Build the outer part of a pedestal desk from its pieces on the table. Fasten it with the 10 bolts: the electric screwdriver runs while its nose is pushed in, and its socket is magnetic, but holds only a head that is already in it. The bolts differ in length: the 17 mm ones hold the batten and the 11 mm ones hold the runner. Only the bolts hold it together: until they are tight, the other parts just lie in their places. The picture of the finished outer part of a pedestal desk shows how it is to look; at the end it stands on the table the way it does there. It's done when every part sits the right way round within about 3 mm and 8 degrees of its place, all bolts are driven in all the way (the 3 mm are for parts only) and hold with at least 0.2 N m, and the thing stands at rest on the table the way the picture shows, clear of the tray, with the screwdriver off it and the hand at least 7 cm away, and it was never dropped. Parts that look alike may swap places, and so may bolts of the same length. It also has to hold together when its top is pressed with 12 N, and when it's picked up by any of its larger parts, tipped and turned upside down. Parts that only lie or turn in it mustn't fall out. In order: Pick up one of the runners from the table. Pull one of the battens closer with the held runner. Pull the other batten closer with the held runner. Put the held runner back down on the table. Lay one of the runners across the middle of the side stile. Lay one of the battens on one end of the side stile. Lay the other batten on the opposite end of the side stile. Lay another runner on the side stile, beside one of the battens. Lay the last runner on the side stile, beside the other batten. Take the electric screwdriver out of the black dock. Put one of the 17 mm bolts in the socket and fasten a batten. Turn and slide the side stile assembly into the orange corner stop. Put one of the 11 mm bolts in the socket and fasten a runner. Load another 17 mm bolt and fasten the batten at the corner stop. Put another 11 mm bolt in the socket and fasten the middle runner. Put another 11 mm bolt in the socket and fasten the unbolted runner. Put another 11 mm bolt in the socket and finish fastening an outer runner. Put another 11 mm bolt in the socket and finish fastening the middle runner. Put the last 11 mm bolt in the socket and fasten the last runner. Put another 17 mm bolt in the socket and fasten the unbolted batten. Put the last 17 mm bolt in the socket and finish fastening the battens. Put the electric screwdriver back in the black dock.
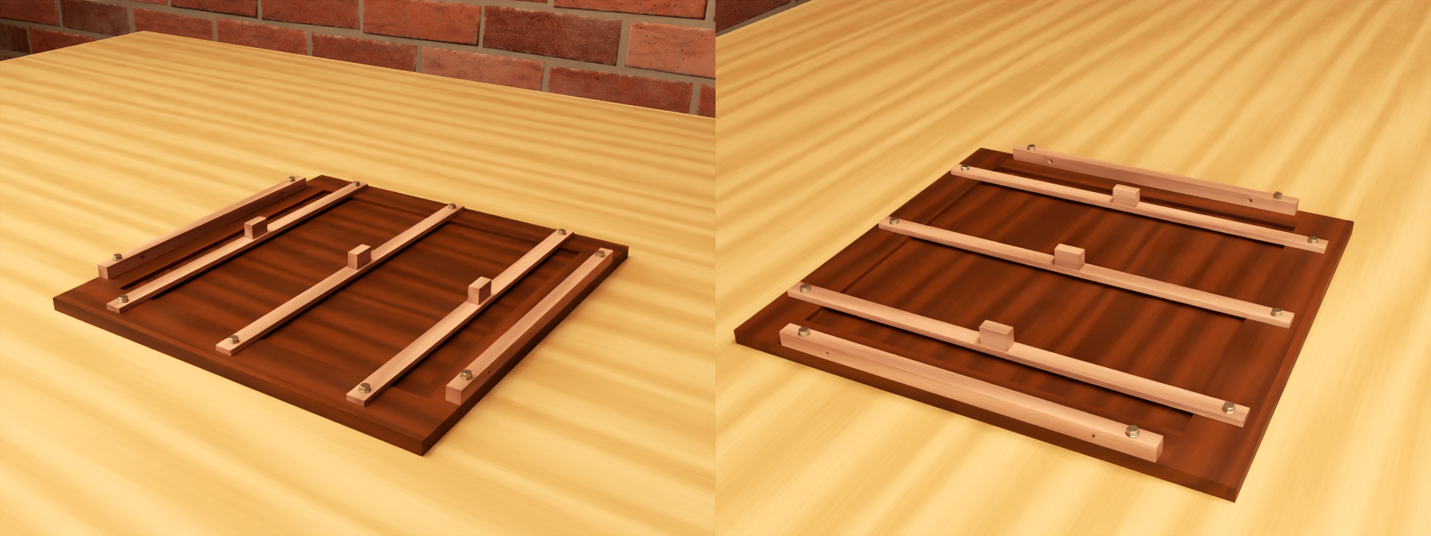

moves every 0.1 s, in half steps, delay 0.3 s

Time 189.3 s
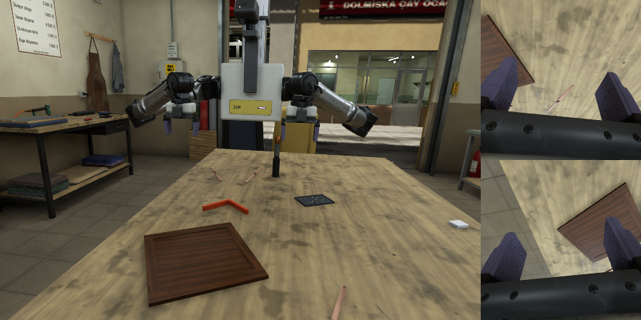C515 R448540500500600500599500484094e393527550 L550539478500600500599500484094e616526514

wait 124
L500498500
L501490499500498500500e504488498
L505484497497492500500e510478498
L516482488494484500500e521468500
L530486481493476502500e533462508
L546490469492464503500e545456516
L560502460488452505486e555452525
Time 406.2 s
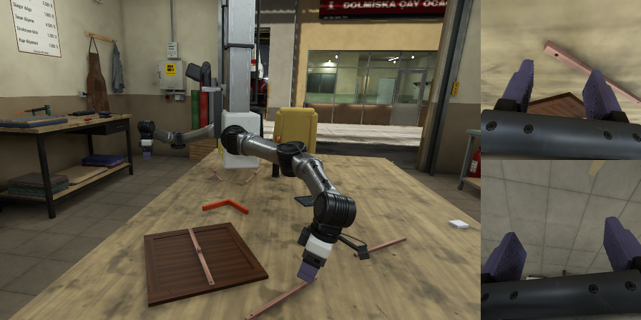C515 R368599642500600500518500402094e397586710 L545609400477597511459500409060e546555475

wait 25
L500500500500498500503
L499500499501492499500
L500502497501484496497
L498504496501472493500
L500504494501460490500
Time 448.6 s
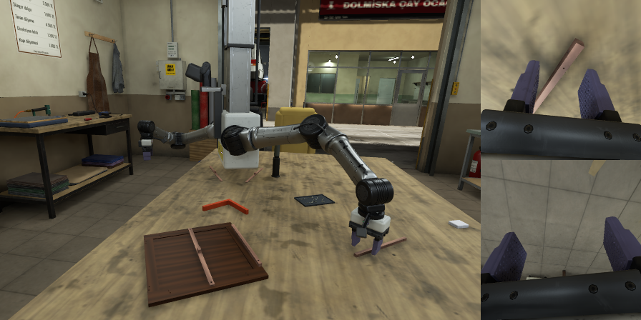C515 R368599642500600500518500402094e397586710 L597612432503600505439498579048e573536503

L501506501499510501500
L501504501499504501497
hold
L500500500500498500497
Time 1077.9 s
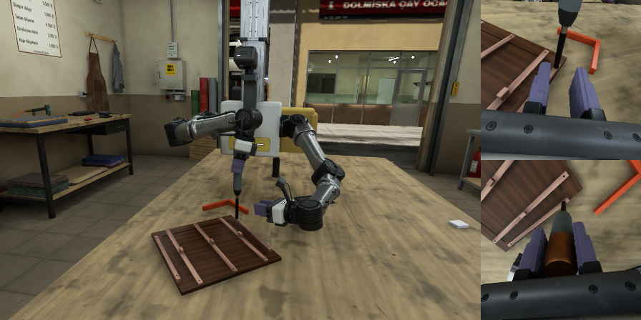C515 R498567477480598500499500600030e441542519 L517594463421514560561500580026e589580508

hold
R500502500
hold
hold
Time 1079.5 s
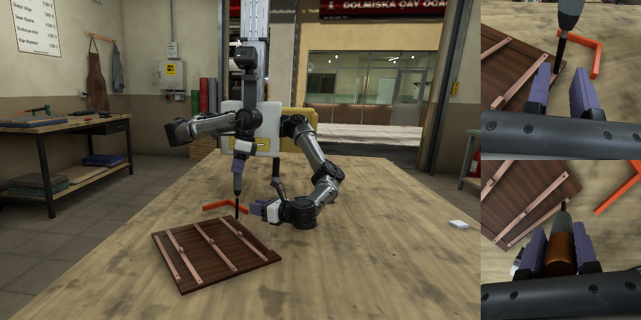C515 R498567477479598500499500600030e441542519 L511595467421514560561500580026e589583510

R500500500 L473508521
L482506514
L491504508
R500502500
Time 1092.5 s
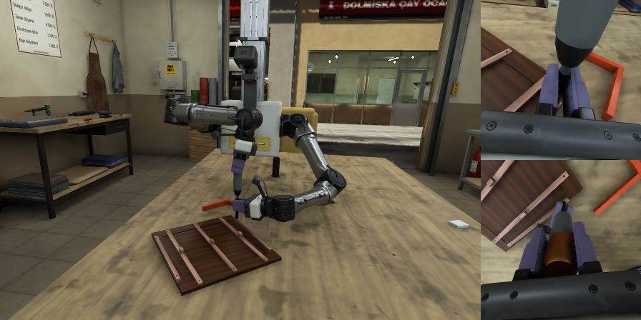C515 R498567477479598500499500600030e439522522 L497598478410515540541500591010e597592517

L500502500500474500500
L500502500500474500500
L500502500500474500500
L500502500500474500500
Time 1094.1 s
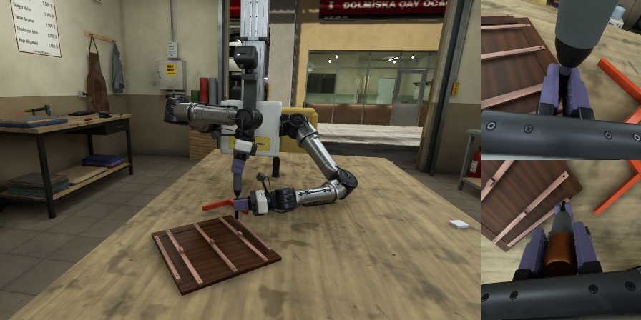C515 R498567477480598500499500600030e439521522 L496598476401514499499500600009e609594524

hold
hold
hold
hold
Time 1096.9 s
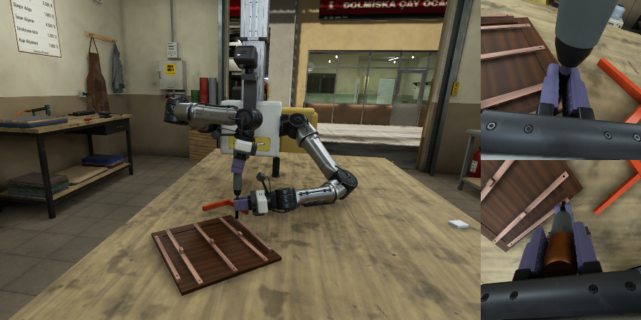C515 R498567477479598500499500600030e439521522 L496598476401514499499500600009e609594524

hold
hold
hold
hold
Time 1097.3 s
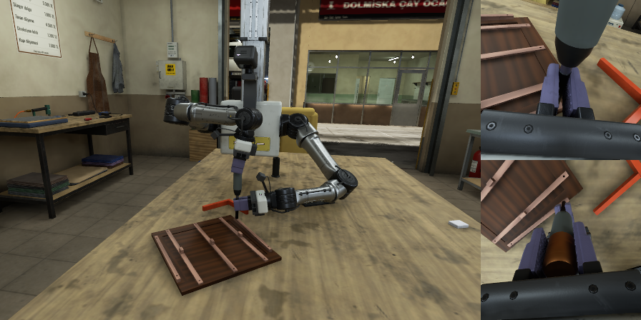C515 R498567477479598500499500600030e439521522 L496598476401514499499500600009e609594524

hold
hold
hold
hold
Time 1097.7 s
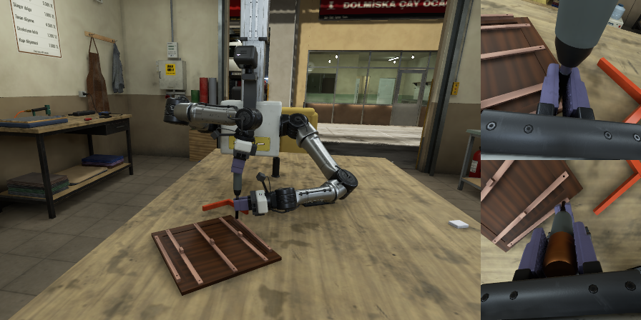C515 R498567477479598500499500600030e439521522 L496598476401514499499500600009e609594524

L499502501500500500514
R499500499 L499502501500500500510
R499500499
L500500500
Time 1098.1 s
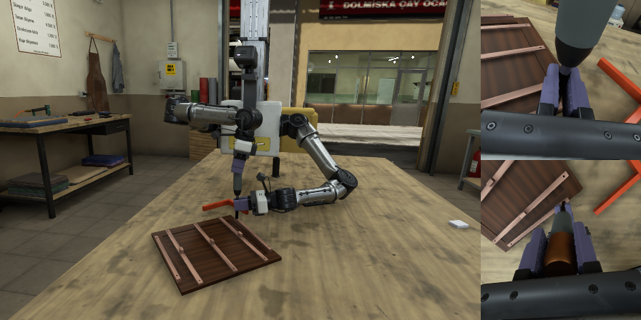C515 R498567477479598500499500600030e439521522 L496598476401514499499500600009e609594524

hold
hold
hold
L499500501500512500500
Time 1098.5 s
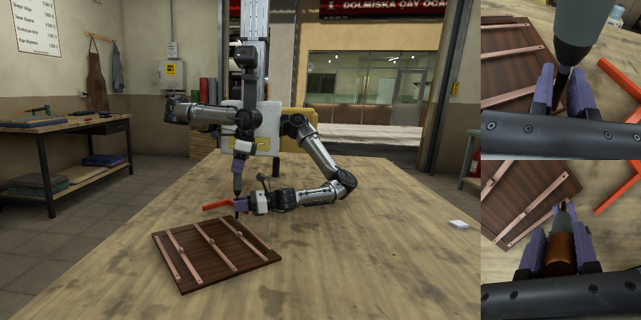C515 R498567477480598500499500600030e439522522 L496598477401514499499500600019e609594524

L500500503500526500500
L500500503500534500500
L500500503500538500500
L499500504500538500500
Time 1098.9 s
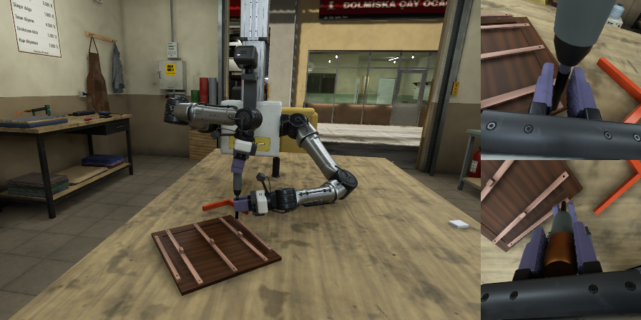C515 R498567477480598500499500600030e439521522 L496598477401514504504500600019e607594523

L499500504500538500500
L500500503500536500500
L501500501499536499500
L501502501499536499500
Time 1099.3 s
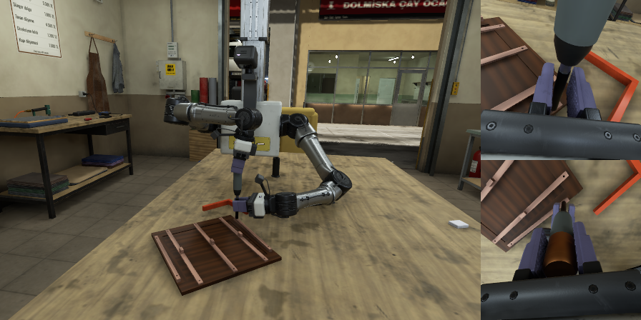C515 R498567477480598500499500600030e439522522 L496599478406514530530500595019e599593519

L500500503500536500500
L500500503500526500500
hold
hold
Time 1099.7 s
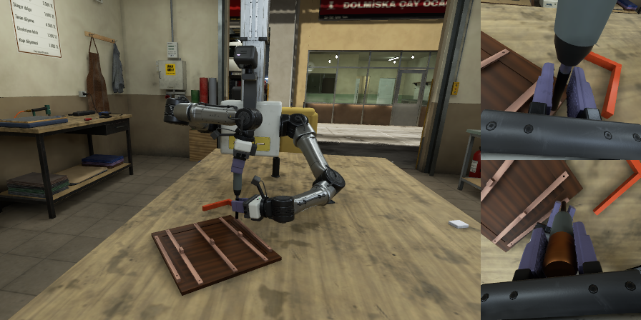C515 R498567477480598500499500600030e439522522 L497599478417515553554500584019e588590514

hold
L500500500
L500500500500500500481
hold
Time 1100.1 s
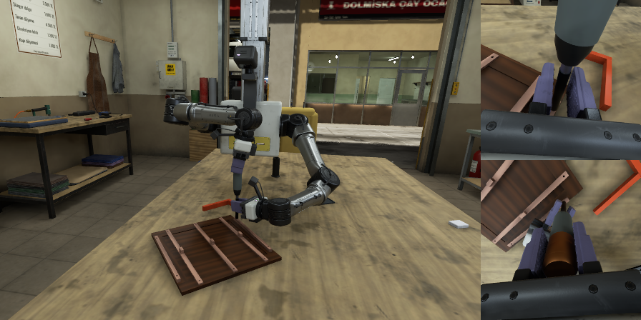C515 R498567477480598500499500600030e439521522 L497599478421515560561500580019e586589513

L500500500
hold
hold
hold
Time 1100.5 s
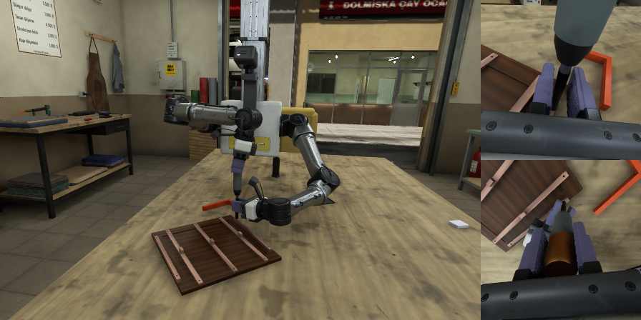C515 R498567477480598500499500600030e439521522 L497599478421515560561500580018e586589513

hold
hold
hold
hold
hold
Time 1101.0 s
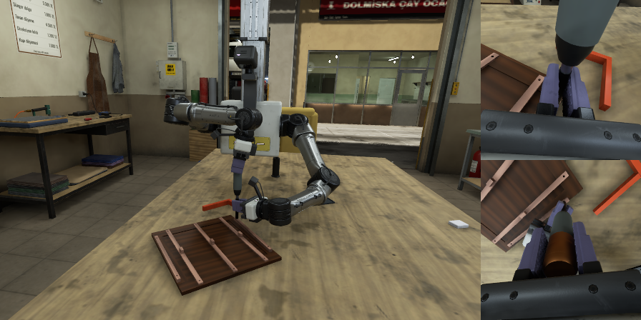C515 R498567477480598500499500600030e439522522 L497599478421515560561500580009e586589513

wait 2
L500500500500494500500e516500500
L499500499500480500500
L497500497499468501500
L497500497499462501500
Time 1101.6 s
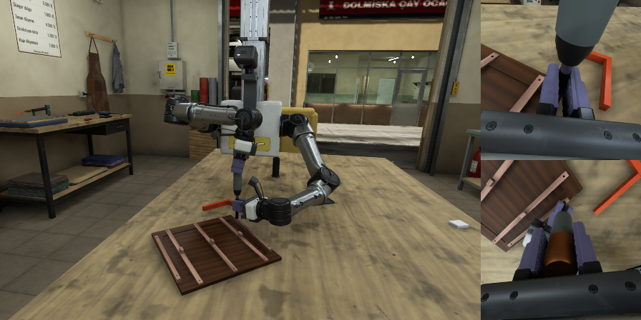C515 R498567477480598500499500600030e439522522 L497599478420515559559500580009e587589513

L497500497500462500500
L498500496500462500500
L498500496500464500500
L500500497500464500500
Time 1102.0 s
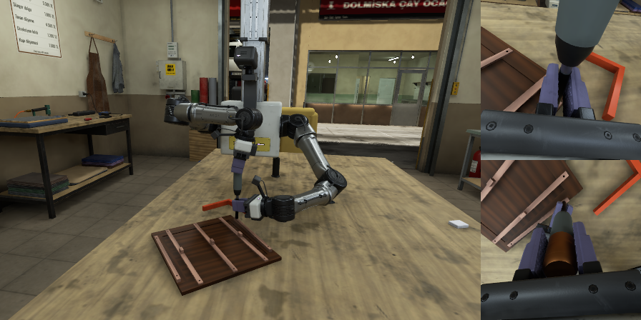C515 R498567477479598500499500600030e439522522 L496599478409515538538500592010e597592517

L500500497499462501500
L500500497500462500500e539496516
L501500499500470500500
L501498499500484500500
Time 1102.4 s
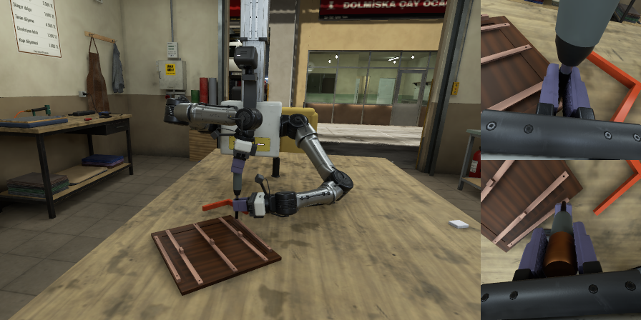C515 R498567477479598500499500600030e439522522 L496599477402515512513500599010e605595522

hold
hold
hold
hold
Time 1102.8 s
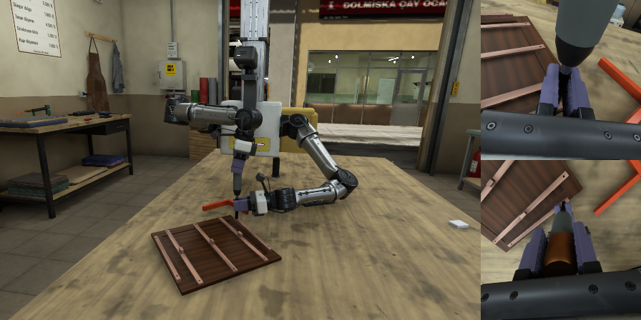C515 R498567477479598500499500600030e439522522 L496599476401515499499500600010e609593523

hold
hold
L500500500499500501500
hold
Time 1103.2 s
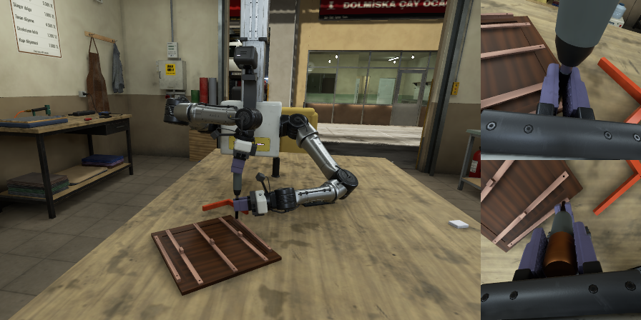C515 R498567477479598500499500600030e439522522 L496599476401515499499500600009e609593523

hold
hold
hold
hold
L500500500
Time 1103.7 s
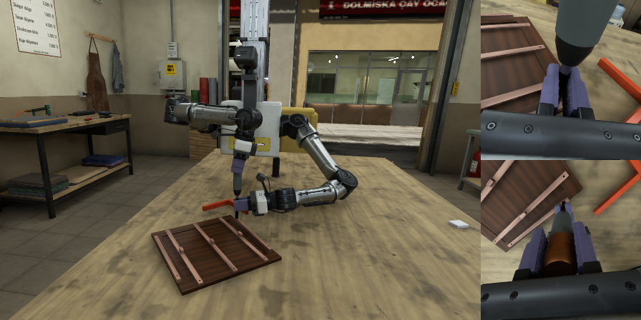C515 R498567477479598500499500600030e439522522 L496598476401514499499500600009e609594523

hold
hold
hold
hold
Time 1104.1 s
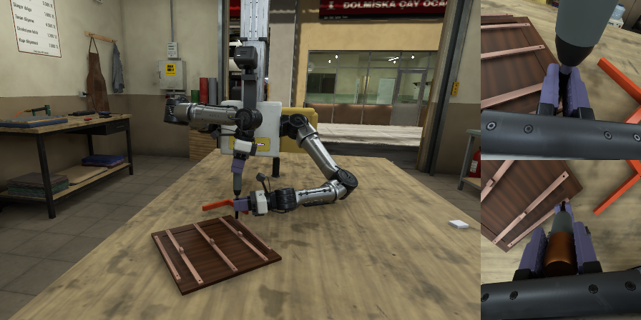C515 R498567477480598500499500600030e439522522 L496598476401514499499500600009e609594523

hold
hold
hold
hold
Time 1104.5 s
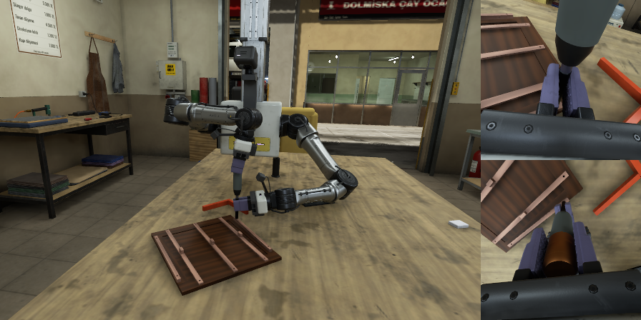C515 R498567477479598500499500600030e439522522 L496598476401514499499500600009e609594523

hold
hold
hold
hold
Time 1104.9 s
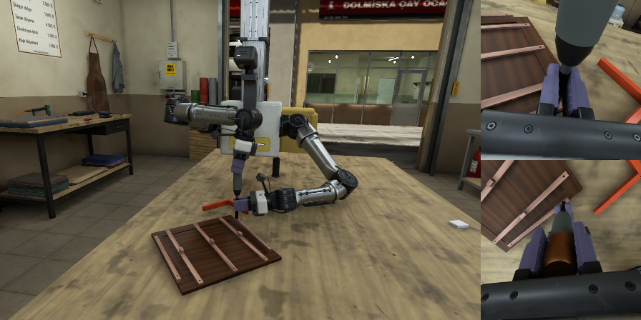C515 R498567477479598500499500600030e439522522 L496598476401514499499500600009e609594523

hold
hold
hold
L500500500500500500515
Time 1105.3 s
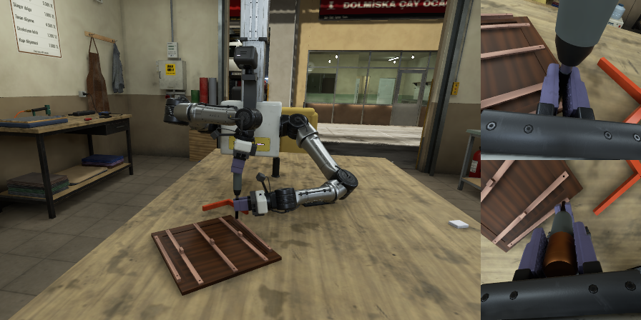C515 R498567477480598500499500600030e439522522 L496598476401514499499500600009e609594523

L500500500500500500510
hold
hold
hold
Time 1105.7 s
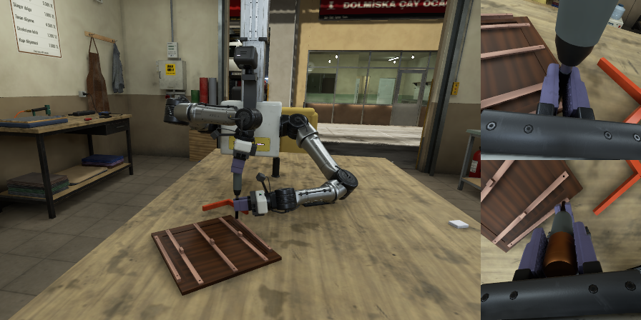C515 R498567477480598500499499600030e439522522 L496598476401514499499500600009e609594524

hold
R500500500
hold
L500500500500504500500
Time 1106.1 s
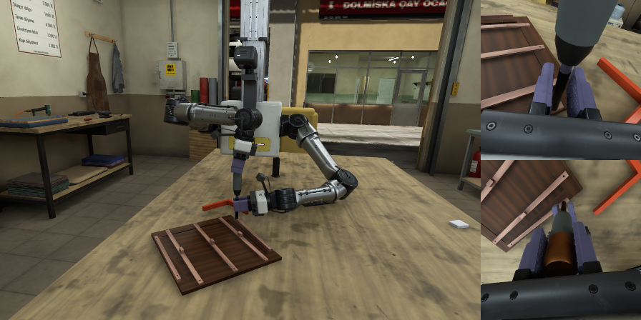C515 R498567477480598500499500600030e439522522 L496598476401514499499500600019e609594523

L499500501500518500500
L499500501500530500500
L500498503500536500500
L500498503500536500500
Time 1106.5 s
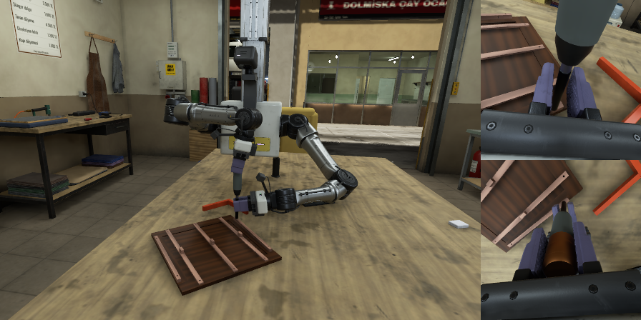C515 R498567477479598500499500600030e439522522 L496599477401514504504500600019e608594523

L502500504500538500500
L500500503500538500500
L500500503500536500500
L500500503500536500500
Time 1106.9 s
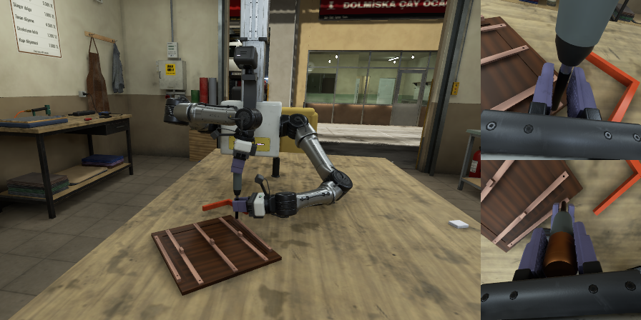C515 R498567477479598500499500600030e439522522 L496599477405514529529500596019e600594519

L501500501499538499500
L501498501500534500500
L499500501500520500500
hold
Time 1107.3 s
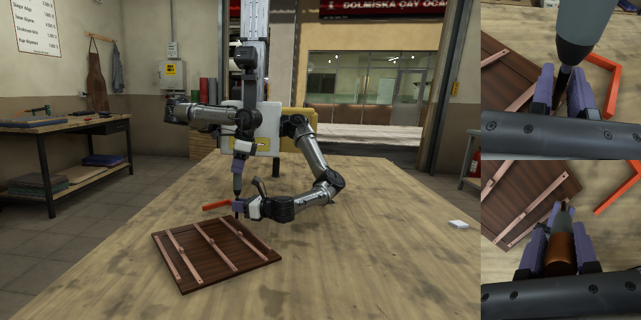C515 R498567477479598500499500600030e439522522 L497598478416514553554500584019e590590514

L501502501
hold
hold
hold
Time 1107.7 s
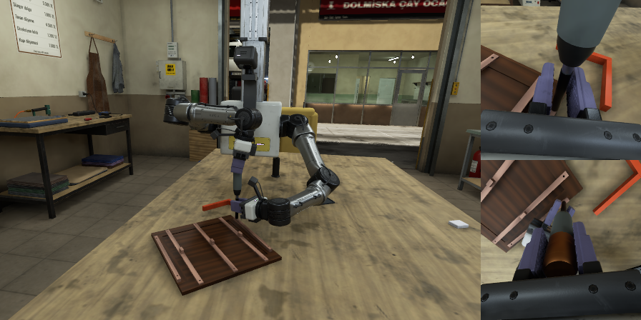C515 R498567477480598500499500600030e439522522 L497599478422514560561500579019e586589512

hold
hold
L500500500500500500481
hold
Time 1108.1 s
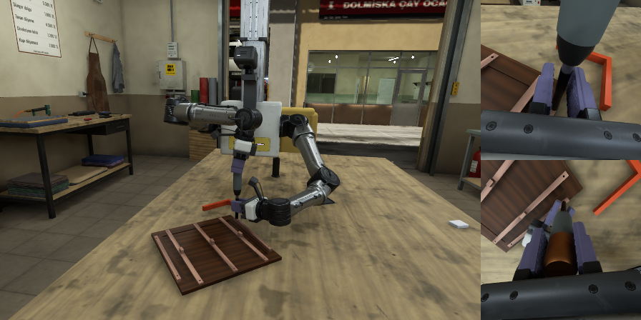C515 R498567477480598500499500600030e439522522 L497599478421514560561500579019e586589512

hold
hold
hold
hold
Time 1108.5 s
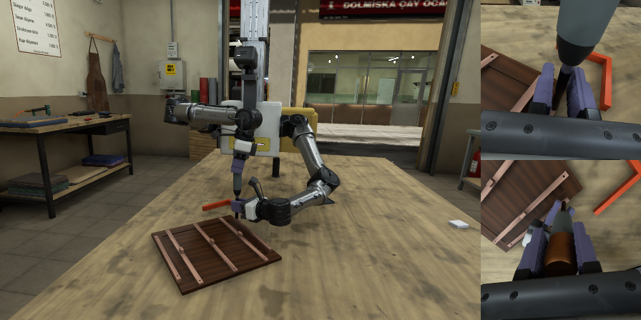C515 R498567477480598500499500600030e439522522 L497599478422514560561500579012e586589513

hold
hold
hold
hold
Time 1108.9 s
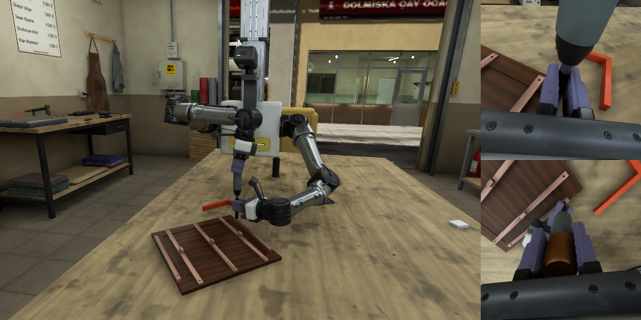C515 R498567477479598500499500600030e439522522 L497599478422514560561500579009e586589513

hold
hold
L499500499500496500500
L497500497500484500500
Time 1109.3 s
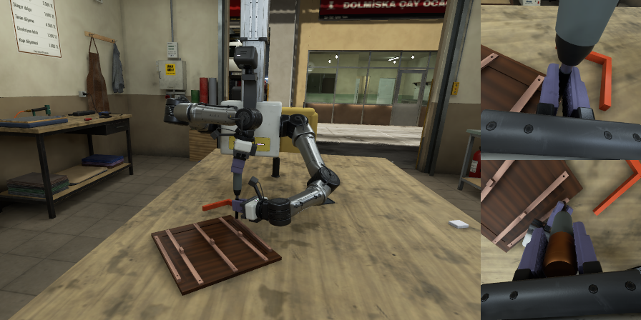C515 R498567477480598500499500600030e439522522 L497599478422514560561500579009e586589513

L497500497500472500500e545512516
L497500497500464500500
L498500496500462500500
L500500497500462500500
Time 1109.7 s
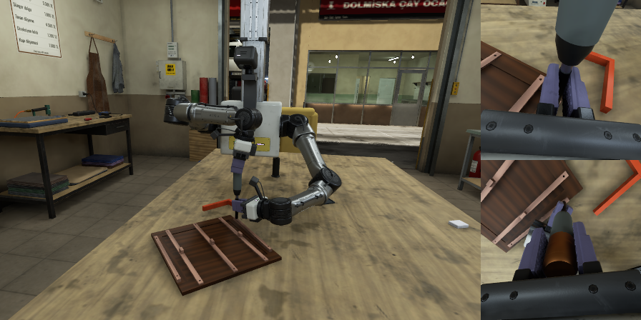C515 R498567477479598500499500600030e439522522 L496599478416514552552500585010e591590514

L500500497500464500500
L500500497500464500500
L500500497500464500500
L500500497500464500500
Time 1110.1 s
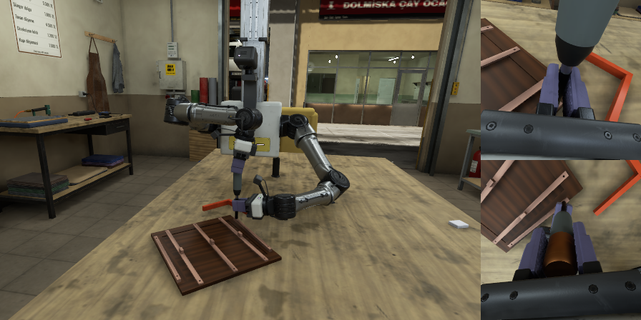C515 R498567477479598500499500600030e439522522 L496599477405514528528500596010e601594519

L500498497500466500500
L501498499500478500500
hold
L501498501500498500500
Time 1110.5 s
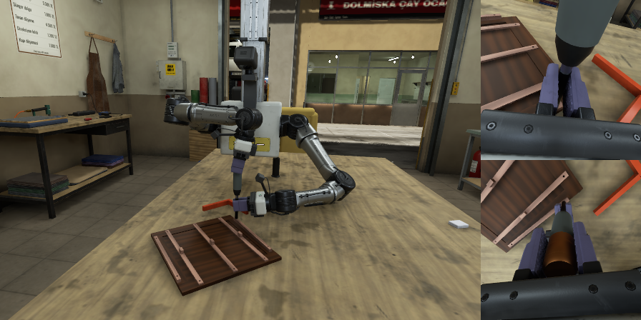C515 R498567477479598500499500600030e439522522 L496599476401514503503500600010e608594523

hold
hold
hold
hold
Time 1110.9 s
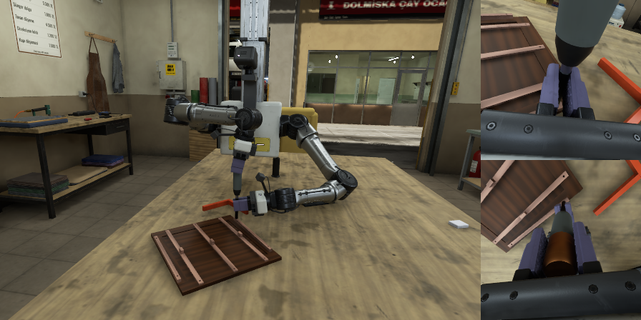C515 R498567477479598500499500600030e439522522 L496598476401514498498500600009e609594524

hold
hold
hold
hold
